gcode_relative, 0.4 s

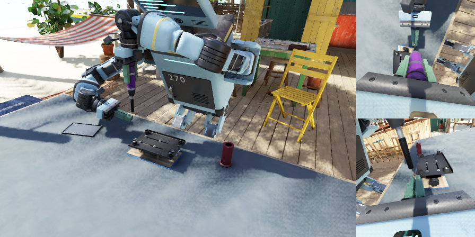R 436 -97 102, -20 95 -24, 98 21 0, 3. L 431 -82 274, -1 -4 -100, -100 0 1, 33. Base. Camera 1107 476 566, -78 -40 -47, -47 88 4

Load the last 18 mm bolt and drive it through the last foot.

T1 G91 G1 X-1.5 Y4.6 Z0.4 A1.3 B0.3 C0.1 S0.4
T2 G91 G1 X-0.4 Y0.0 Z0.0 A0.0 B0.0 C0.0 S0.3
